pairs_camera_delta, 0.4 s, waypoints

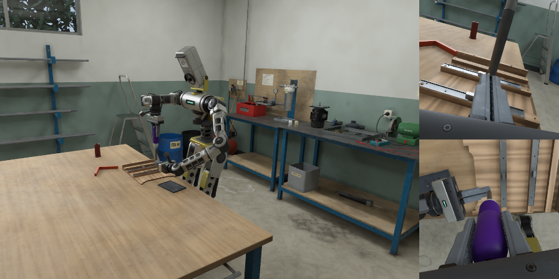R -331 -32 1815, -4 97 24, -71 -20 67, 34. L -329 145 1856, -71 -14 69, 71 -16 69, 2. Base. Camera 708, 3 -97 -25

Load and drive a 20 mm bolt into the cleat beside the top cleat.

R: position x=+0 y=+4 z=+1 grip=-10 | L: position x=+0 y=+0 z=+0 rotation rx=+0.0 ry=+0.0 rz=+0.1 grip=-2 | base forward=+0 left=+0 turn_left=+0.0
